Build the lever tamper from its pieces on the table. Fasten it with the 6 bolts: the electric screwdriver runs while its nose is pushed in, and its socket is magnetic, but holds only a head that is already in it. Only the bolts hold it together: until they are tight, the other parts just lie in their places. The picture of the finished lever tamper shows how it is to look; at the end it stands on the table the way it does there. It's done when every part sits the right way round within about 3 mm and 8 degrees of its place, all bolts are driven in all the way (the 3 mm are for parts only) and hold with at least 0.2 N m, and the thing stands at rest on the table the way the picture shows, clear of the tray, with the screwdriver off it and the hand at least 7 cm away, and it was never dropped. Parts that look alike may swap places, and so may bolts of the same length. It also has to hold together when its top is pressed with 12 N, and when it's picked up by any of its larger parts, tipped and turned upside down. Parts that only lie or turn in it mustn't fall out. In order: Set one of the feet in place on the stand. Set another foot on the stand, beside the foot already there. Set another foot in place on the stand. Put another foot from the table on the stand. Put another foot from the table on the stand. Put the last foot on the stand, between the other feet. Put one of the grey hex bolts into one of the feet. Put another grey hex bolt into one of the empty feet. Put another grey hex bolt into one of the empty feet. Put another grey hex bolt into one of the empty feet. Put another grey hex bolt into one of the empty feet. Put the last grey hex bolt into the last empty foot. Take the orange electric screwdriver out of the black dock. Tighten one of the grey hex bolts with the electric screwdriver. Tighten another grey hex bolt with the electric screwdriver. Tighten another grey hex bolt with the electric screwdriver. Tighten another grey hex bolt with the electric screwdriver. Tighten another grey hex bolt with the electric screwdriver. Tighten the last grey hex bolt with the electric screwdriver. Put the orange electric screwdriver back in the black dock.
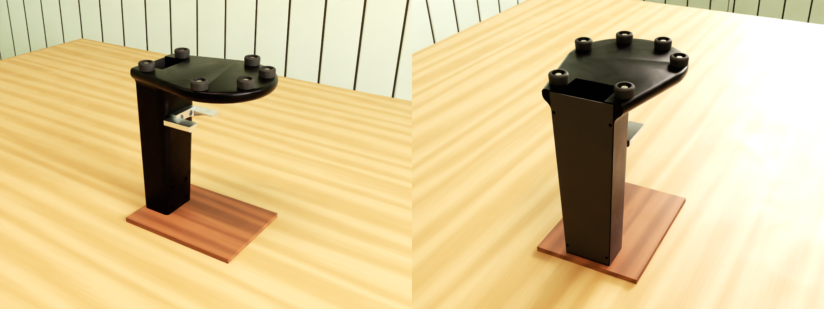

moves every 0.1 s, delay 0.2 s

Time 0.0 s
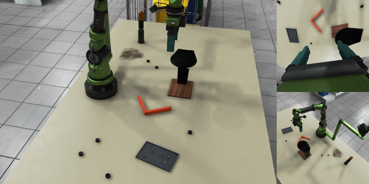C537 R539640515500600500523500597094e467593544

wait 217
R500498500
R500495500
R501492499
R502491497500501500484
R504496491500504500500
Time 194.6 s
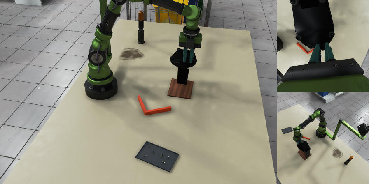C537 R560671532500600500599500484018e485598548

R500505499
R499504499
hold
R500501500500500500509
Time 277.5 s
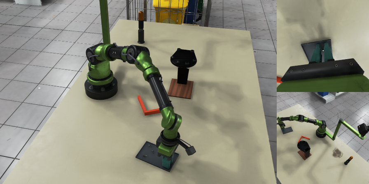C537 R531723427499600500453500412014e503641495

R501499500
hold
R501500501
hold
R501500500
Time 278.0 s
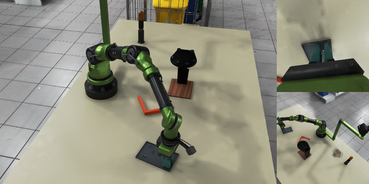C537 R532723427499600500453500412014e503641495

hold
hold
hold
hold
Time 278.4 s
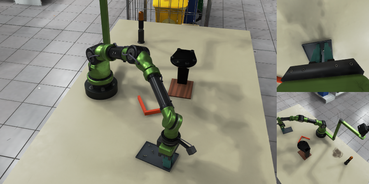C537 R532723428499600500453500412014e503641495

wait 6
R500500500500500500495
hold
R500500500500500500495
hold
R500500500500500500497
hold
hold
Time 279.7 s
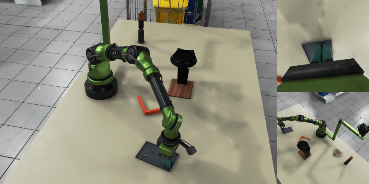C537 R532723428499600500453500412006e503641495

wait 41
R500498500
R501494501
R502487503499498499500
R504481508499495497500
R508477519498490495500
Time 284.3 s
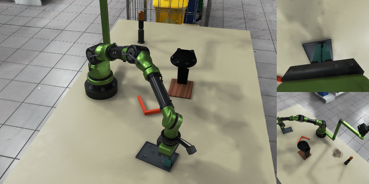C537 R532721428500600500453500412006e503639496

R512475528497485493500
R516472534497483491500
R517470536497483490500
R516469537498483489500
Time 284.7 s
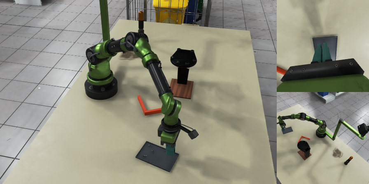C537 R536711437509600497469500405006e499623506

R515469538499484488500
R514469539499485488500
R513470540500486488500
R513473540501486487500
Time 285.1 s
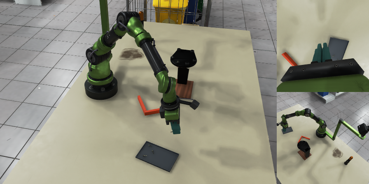C537 R543697454527596498493500400006e490608517

R512475540501487487500
R513474541502487487500
R513473541503487487500
R513475542503488486500
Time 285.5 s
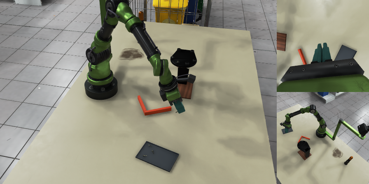C537 R548685472545589506514500401006e479600525

R513476543504488486500
R512476542505488487500
R511477542506488487500
R512479543506489486500
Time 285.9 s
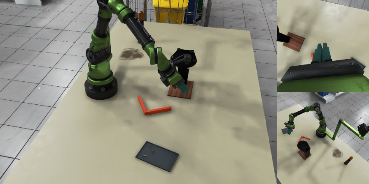C537 R553674490560578520532500405006e472596532

R513481543506489486500
R513482543507488486500
R513484544509488486500
R514486543509489486500
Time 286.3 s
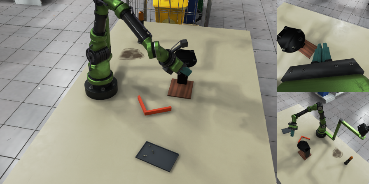C537 R558665509569562538548500412006e468595536

R514490541510489486500
R514495540510489486500
R514501537510490487500e515507484
R513508532510492489500
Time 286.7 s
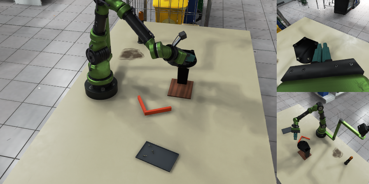C537 R564660528572540557562500422006e472595534

R511512523509494491500
R508512513505496494500
R505510504502498497500
R502506500
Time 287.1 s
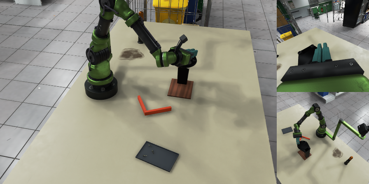C537 R569664540569520569570500429006e479600527

R501503500
hold
hold
hold
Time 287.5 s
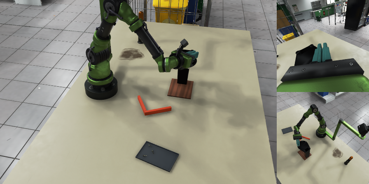C537 R570666541569519570571500430006e481601525

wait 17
R500501499
R500502499500501501500
R501503499
R500503500
R500503500
